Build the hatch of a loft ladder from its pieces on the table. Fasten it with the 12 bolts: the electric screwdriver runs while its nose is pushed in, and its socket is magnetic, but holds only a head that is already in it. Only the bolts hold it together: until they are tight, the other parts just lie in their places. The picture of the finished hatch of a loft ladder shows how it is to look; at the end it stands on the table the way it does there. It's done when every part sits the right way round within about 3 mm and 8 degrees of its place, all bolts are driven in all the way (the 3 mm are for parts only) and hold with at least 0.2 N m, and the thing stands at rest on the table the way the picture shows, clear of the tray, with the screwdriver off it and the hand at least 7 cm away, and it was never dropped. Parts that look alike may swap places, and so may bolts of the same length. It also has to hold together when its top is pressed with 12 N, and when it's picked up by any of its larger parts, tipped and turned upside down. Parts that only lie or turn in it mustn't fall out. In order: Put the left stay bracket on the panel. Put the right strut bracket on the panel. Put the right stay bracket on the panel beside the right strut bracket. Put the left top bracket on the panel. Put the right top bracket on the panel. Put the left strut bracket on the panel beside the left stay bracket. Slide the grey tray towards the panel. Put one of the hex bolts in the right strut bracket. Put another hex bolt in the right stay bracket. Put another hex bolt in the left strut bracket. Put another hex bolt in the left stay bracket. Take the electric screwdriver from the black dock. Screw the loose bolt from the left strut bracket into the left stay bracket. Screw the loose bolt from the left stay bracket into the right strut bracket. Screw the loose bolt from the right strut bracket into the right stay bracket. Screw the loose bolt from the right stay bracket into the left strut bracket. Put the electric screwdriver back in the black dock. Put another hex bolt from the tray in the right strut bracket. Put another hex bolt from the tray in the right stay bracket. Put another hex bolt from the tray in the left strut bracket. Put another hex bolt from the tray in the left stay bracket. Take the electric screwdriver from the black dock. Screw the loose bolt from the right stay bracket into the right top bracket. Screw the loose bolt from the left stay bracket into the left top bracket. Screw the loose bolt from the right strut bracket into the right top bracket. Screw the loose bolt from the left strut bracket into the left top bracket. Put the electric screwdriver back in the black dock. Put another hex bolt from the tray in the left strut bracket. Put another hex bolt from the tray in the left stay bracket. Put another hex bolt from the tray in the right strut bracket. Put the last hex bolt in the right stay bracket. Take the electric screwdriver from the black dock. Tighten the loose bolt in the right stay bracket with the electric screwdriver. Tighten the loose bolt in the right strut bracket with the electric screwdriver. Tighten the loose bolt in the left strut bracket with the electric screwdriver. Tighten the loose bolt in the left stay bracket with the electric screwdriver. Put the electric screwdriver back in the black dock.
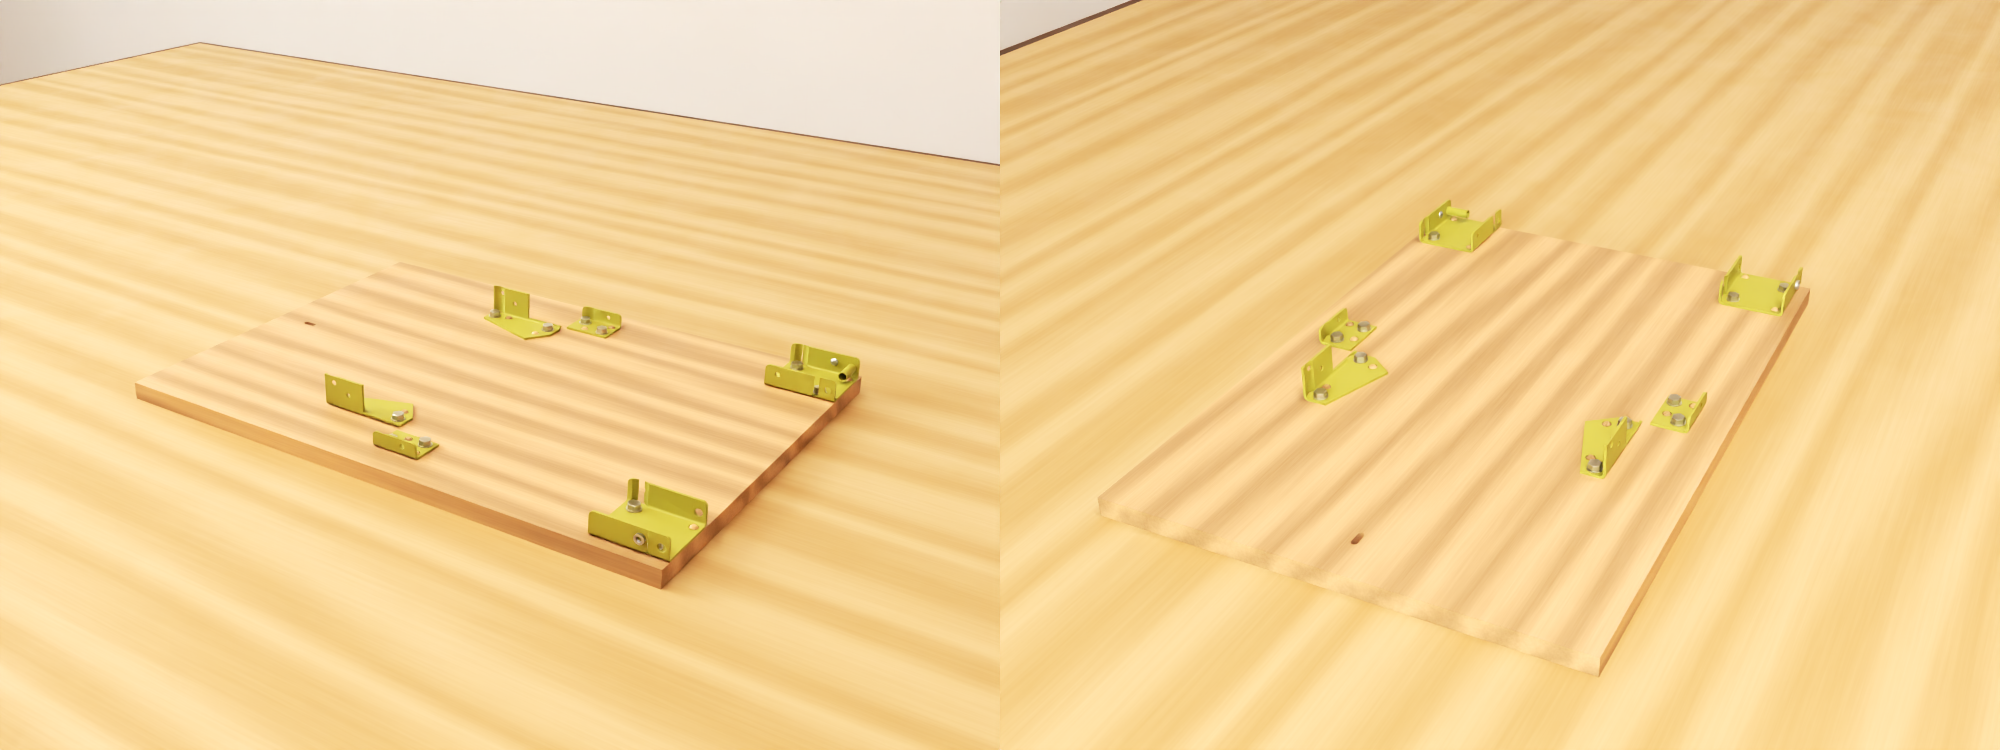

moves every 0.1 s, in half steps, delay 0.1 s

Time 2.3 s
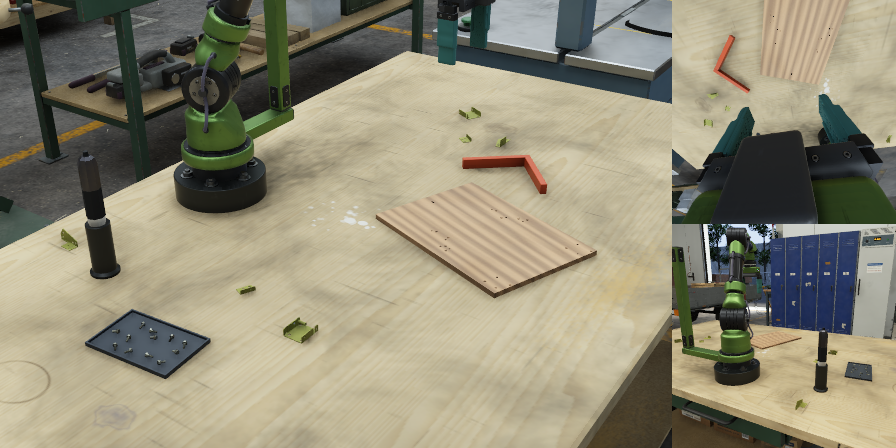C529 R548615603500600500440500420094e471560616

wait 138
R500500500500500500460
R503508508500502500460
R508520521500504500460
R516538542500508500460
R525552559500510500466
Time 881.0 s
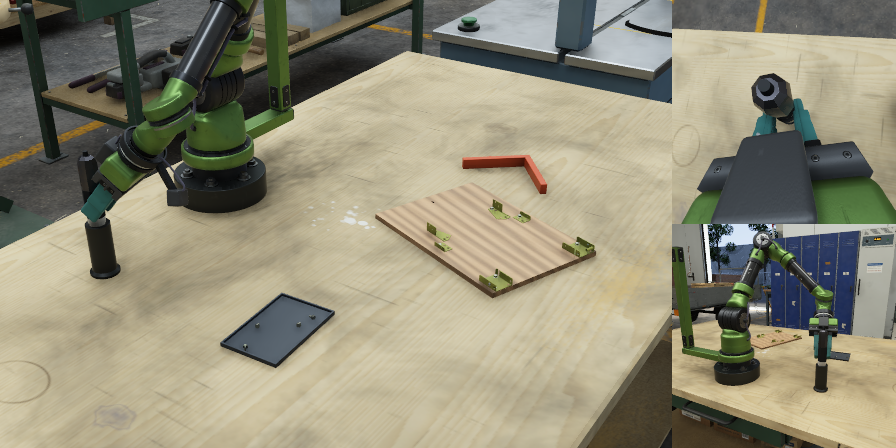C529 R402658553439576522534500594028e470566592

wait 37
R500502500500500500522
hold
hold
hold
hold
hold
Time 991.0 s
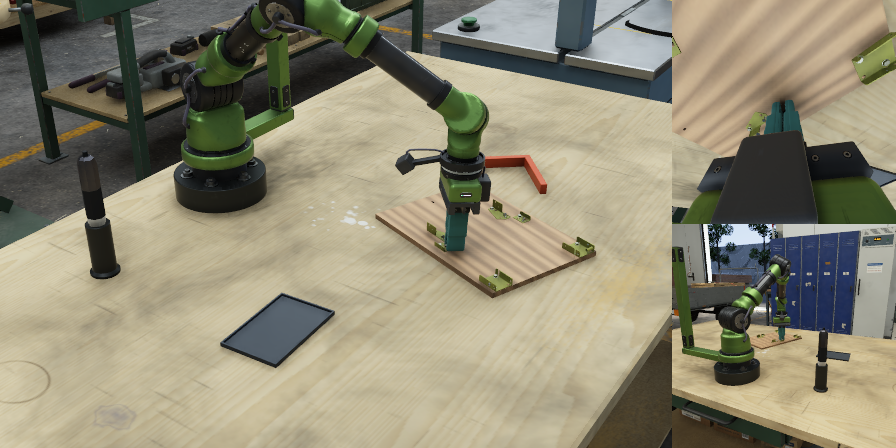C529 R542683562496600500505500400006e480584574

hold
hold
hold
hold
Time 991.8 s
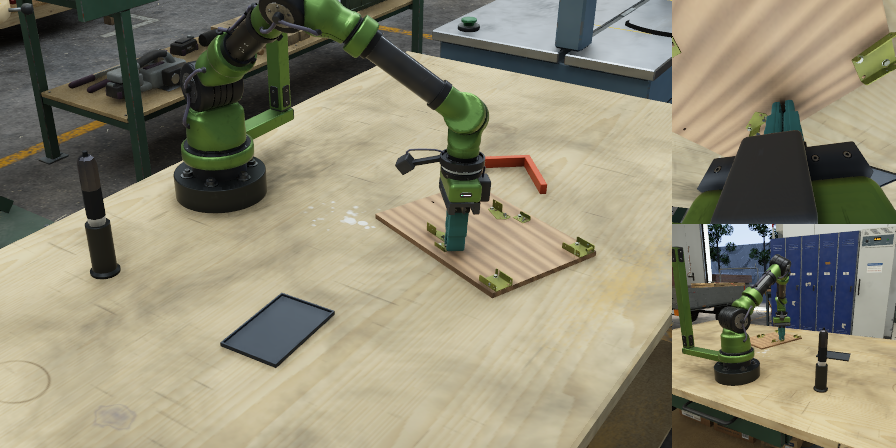C529 R542683562496600500505500400006e480584574

hold
hold
hold
hold
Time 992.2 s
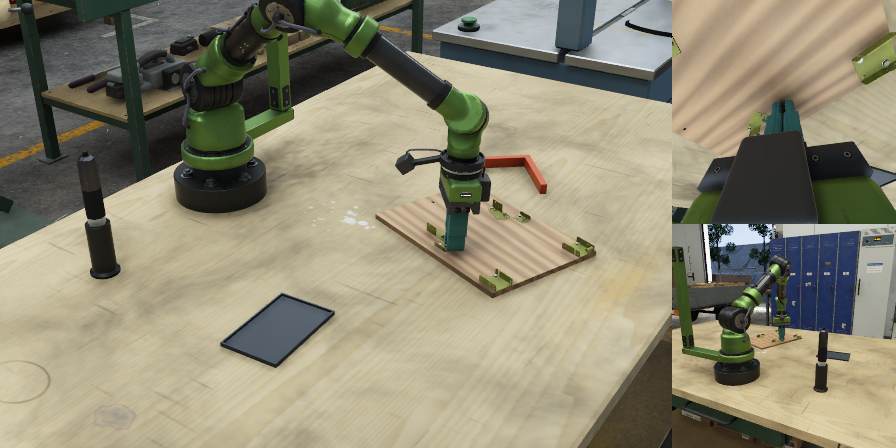C529 R542683562496600500505500400006e480584574

hold
hold
hold
hold
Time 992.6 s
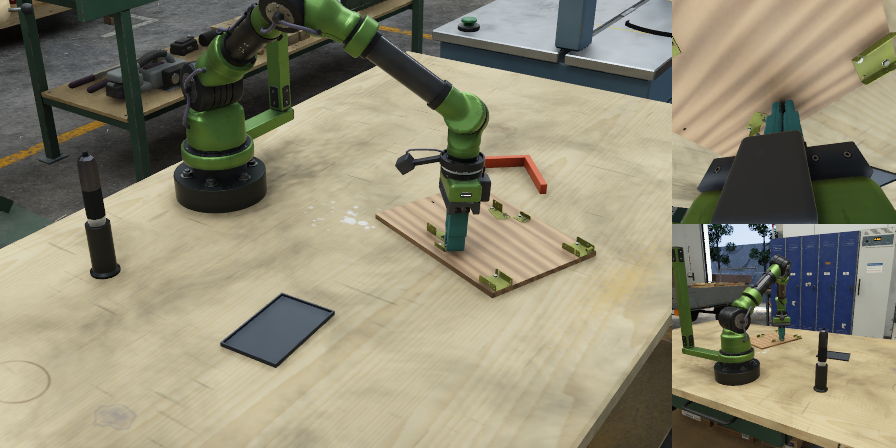C529 R542683562496600500505500400006e480584574

hold
hold
hold
hold
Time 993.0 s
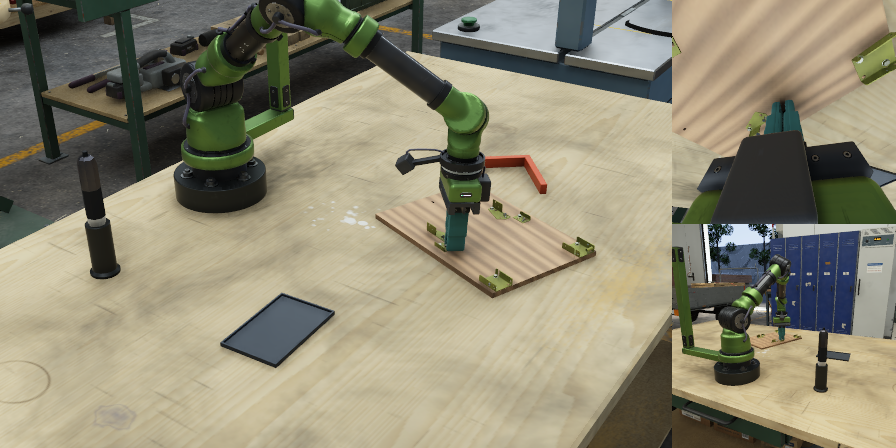C529 R542683562496600500505500400006e480584574

hold
hold
hold
hold
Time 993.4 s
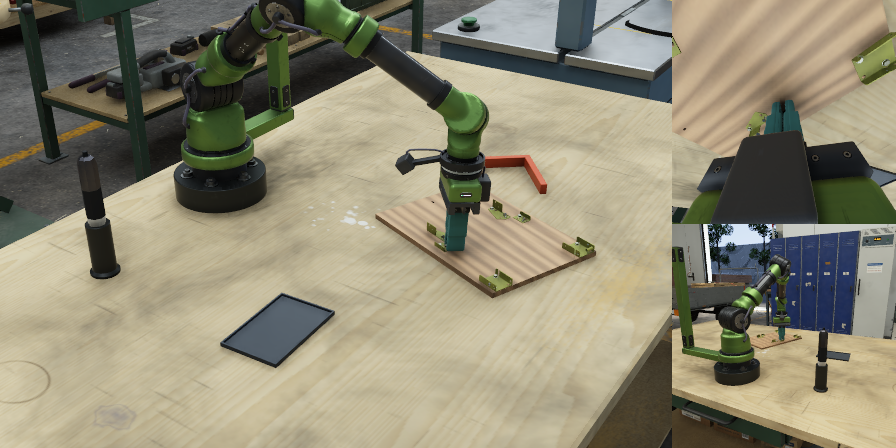C529 R542683562496600500505500400006e480584574

hold
hold
hold
hold
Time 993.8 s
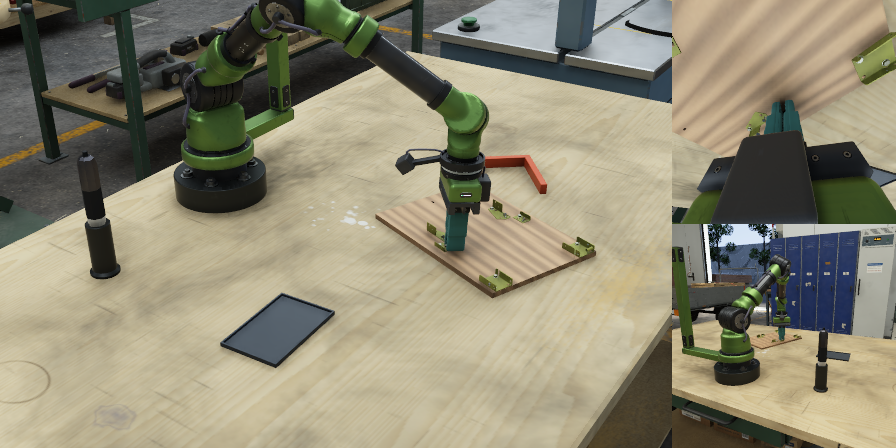C529 R542683562496600500505500400006e480584574

hold
hold
hold
hold
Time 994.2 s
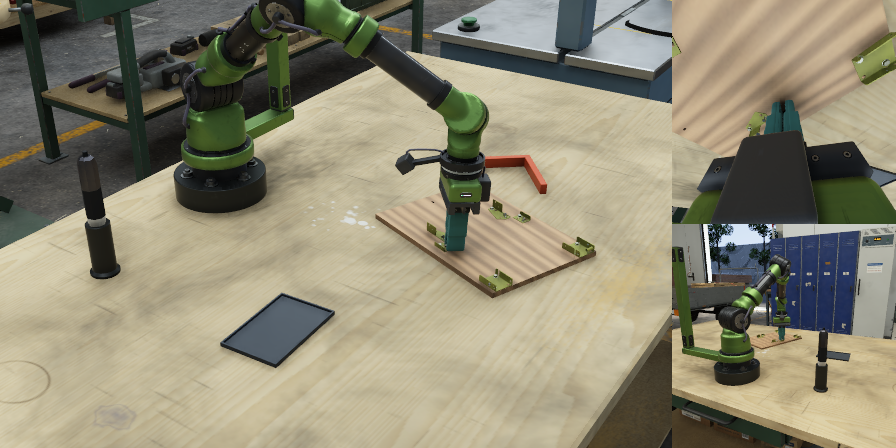C529 R542683562496600500505500400006e480584574

hold
R500500500500500500514
R500500500500500500505
hold
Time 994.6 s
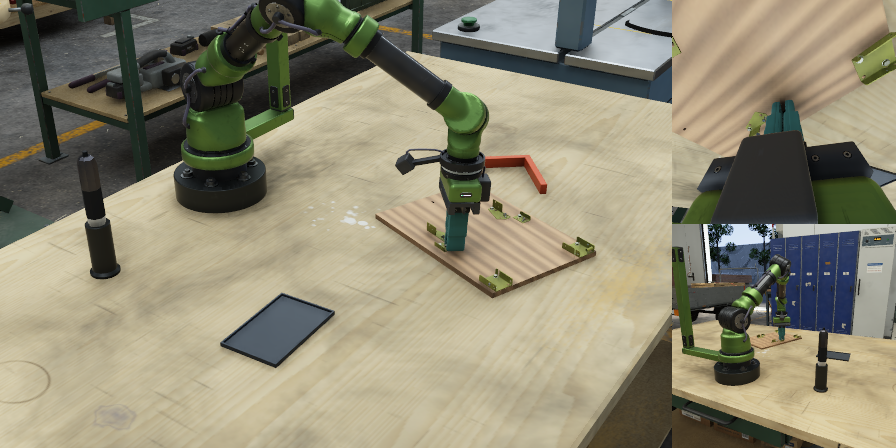C529 R542683562496600500505500400006e480584574

hold
hold
hold
hold
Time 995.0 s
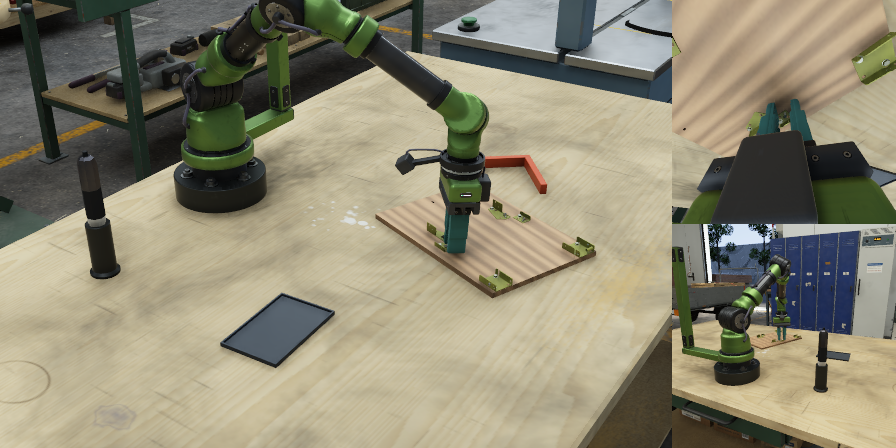C529 R542683562496600500505500400015e480584574

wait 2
R500498500
R500496500
R500488500
R497480497500502500500
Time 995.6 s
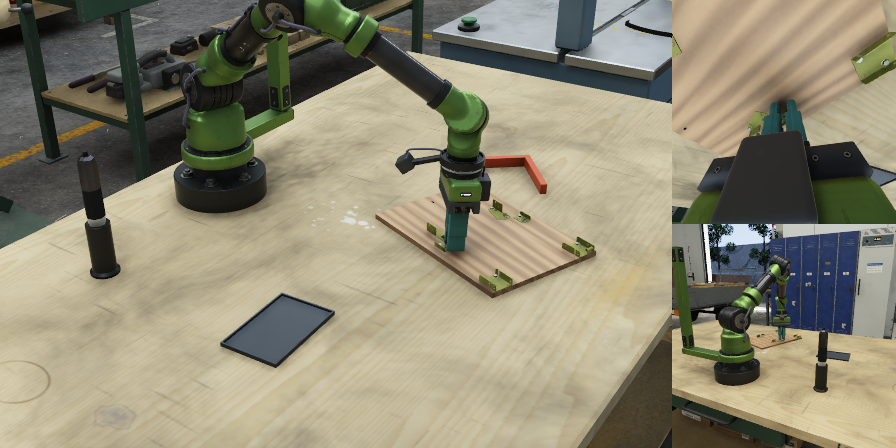C529 R542682562496600500505500400011e479583574

R490466490500508497500
R481454482500516497539
R464444469500528494500
R449438458500538492500e437458509
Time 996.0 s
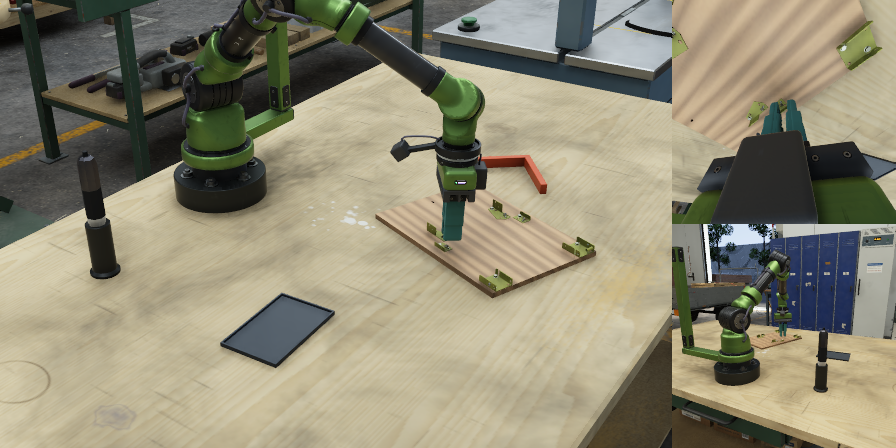C529 R540675560498600500499500400011e475579575

R439442451500544492500
R433452448497548492500
R426468444495550490500
R423482442495552490500
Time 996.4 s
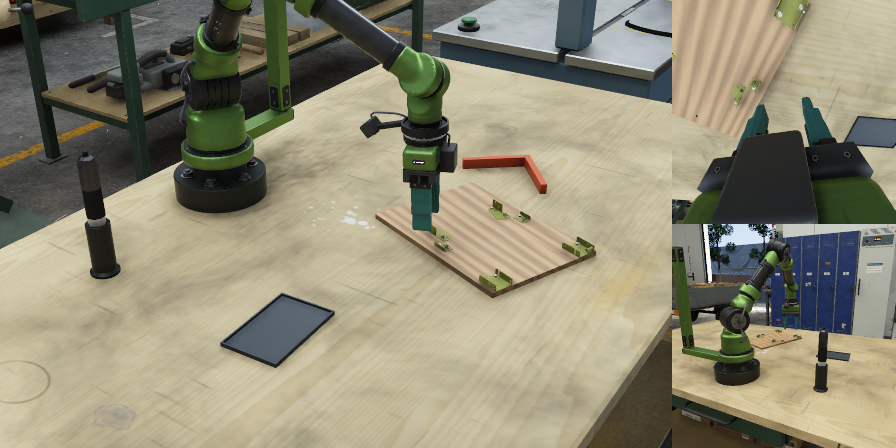C529 R527663549504600498467500406050e462570579

R422490440494554492500
R419494443494554492500
R418494447493554493500
R415492453493556493500
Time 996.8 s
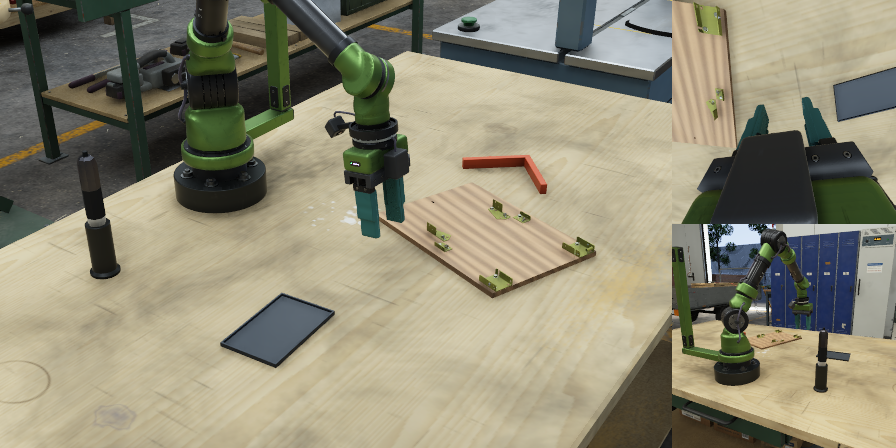C529 R510660537510599491432500427050e452564584

R411494463490558493500
R406494472489558495500
R403494480489560498500
R402494485489560498500
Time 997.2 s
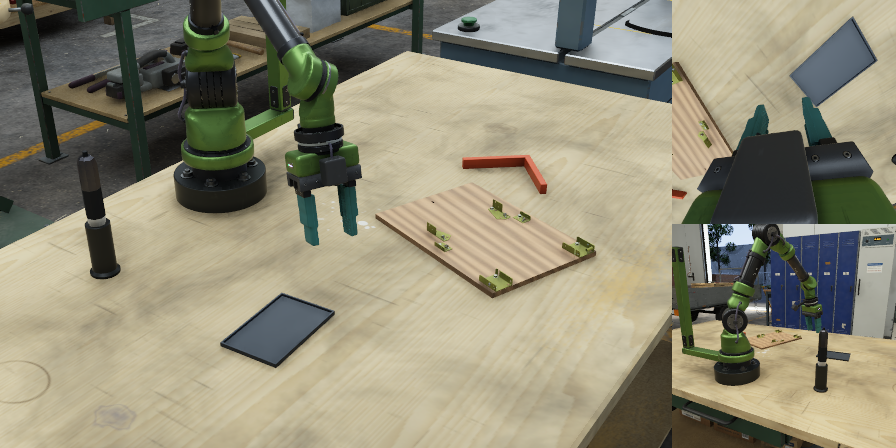C529 R490659528509598480407500462050e447560592

R405496490487560499500
R407496497486560500500
R411496504487560502500
R414498510489562503500
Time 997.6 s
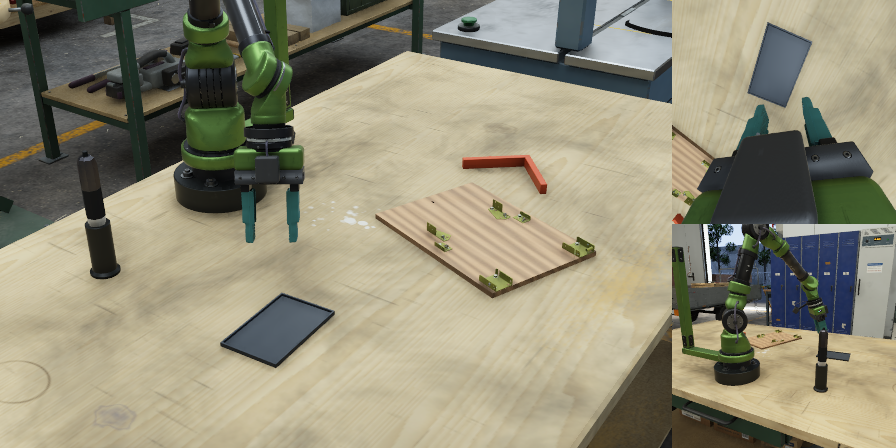C529 R469658526498595469400500508050e445557601

R418498517489562506500
R423496521489560506500
R427496522489560506500
R429498524490562507500
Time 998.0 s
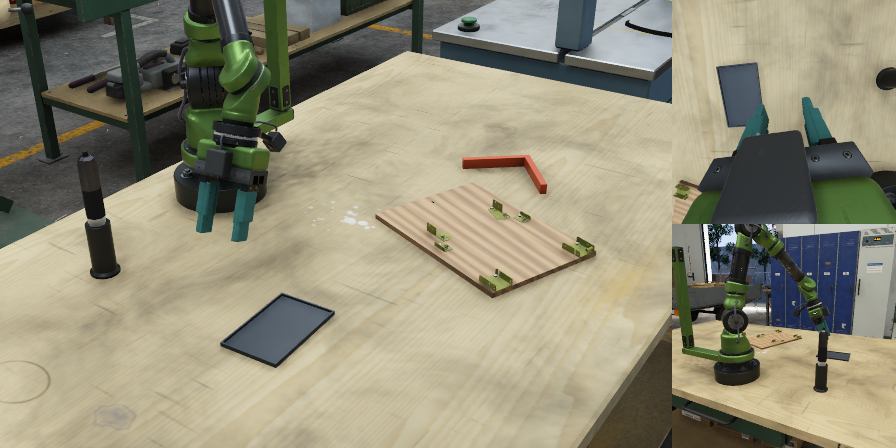C529 R451657529479592466414500551050e444555607

R434496523490562510500
R440496526492562512500
R442498530495562511500
R443500532495562511500
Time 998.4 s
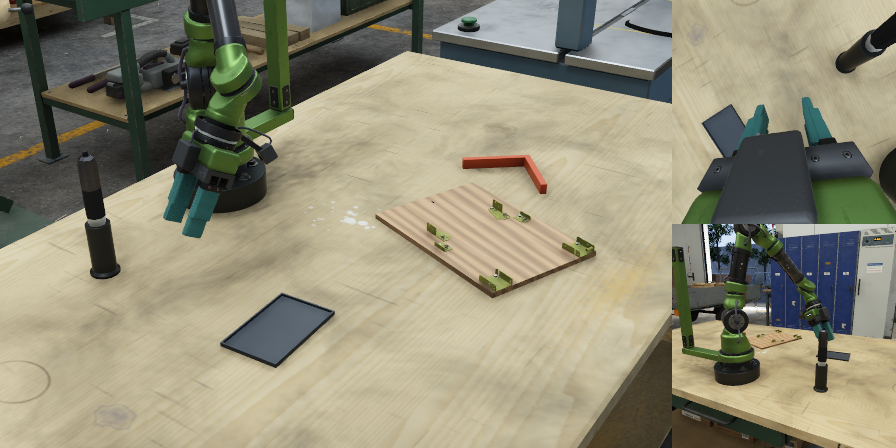C529 R436656535459587474447500585050e444555607

R447500533496562513500e496506472
R451500531499560513500
R453500530499560513500
R454502528499558513500
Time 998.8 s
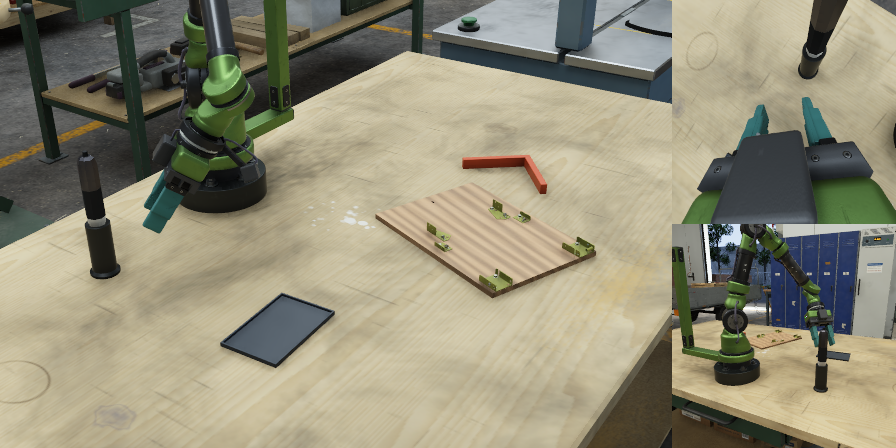C529 R425656542443582495491500600050e444557601

R460502525502550510500
R470500521503542508500
R483498512502526507500
R493500504500510503500
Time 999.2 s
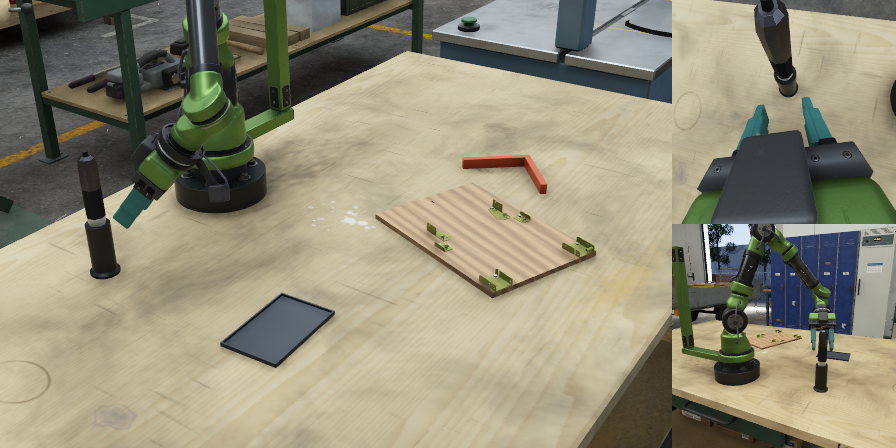C529 R416656547440577519529500596050e444559594

R497500500500502500500
hold
hold
hold
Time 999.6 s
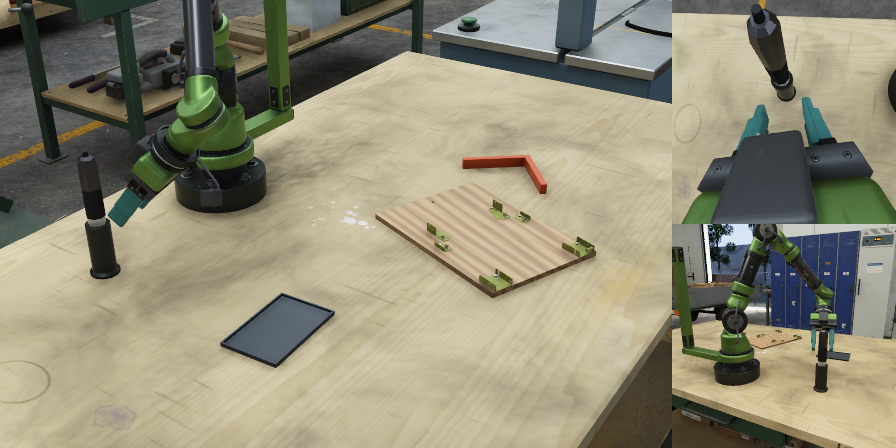C529 R415656548440577522534500594050e444559593

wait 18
R497500503
R490500505
R480502506500502500500
R469504509
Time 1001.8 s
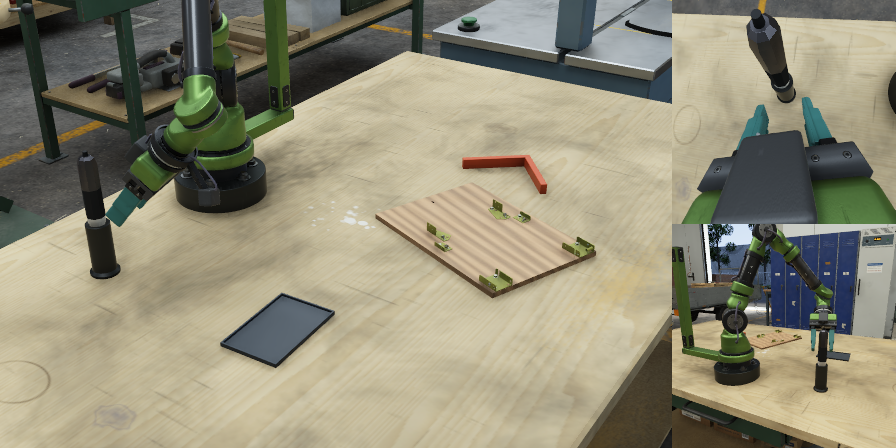C529 R414656549440577522534500594050e444559593

R465506511500502500500
R468506511
R472504509
R479502508
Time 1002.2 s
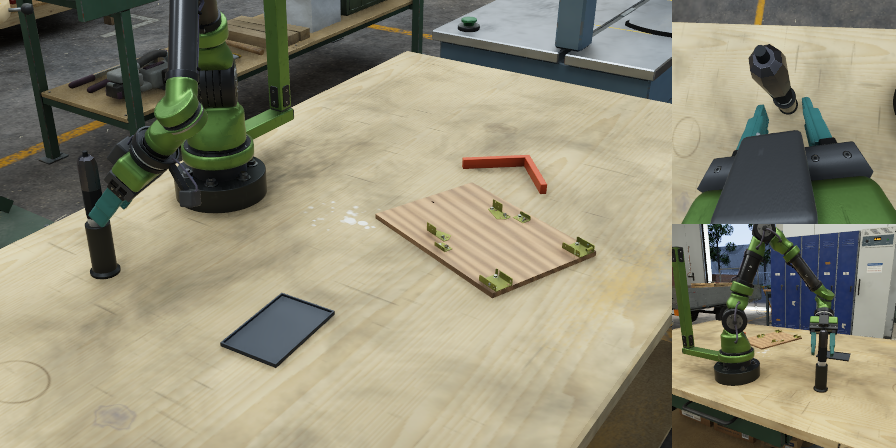C529 R406658551440577523535500594050e442559594

R483502506
R485502508
R489502506
R493502502
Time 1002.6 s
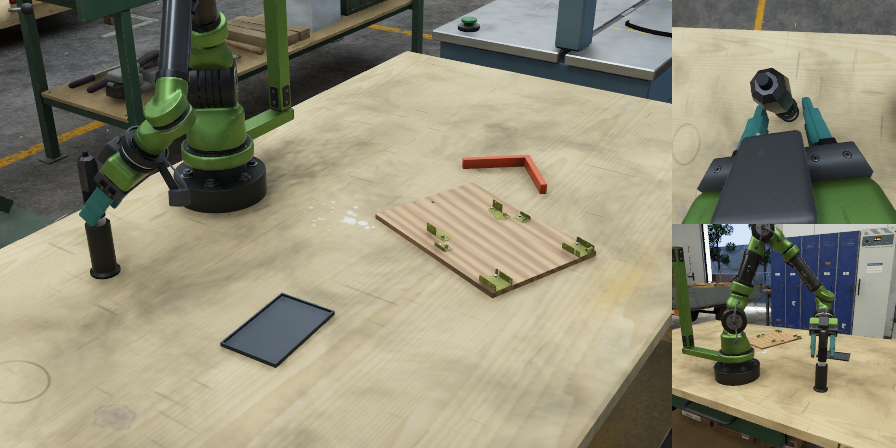C529 R403658552440577523535500594050e441559594

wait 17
R500500500500500500460
R500500500500500500460
R500500500500500500460
hold
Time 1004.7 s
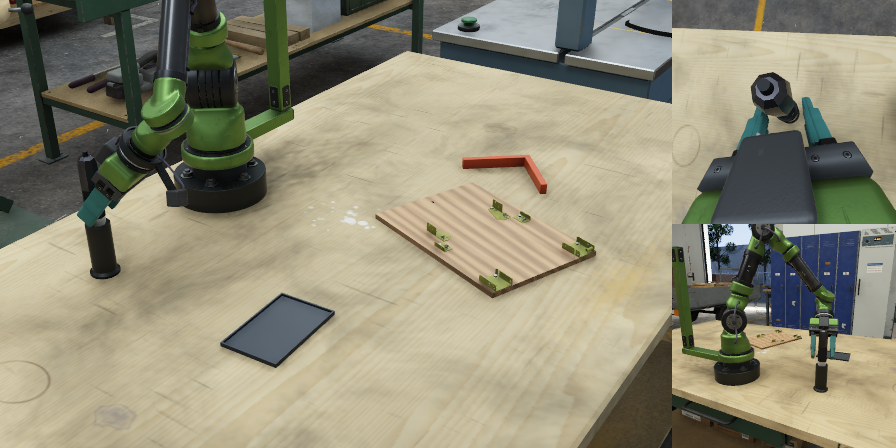C529 R402658552440577522535500594050e441559594

R500500500500500500460
R500500500500500500472
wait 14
R499498499
R499494499
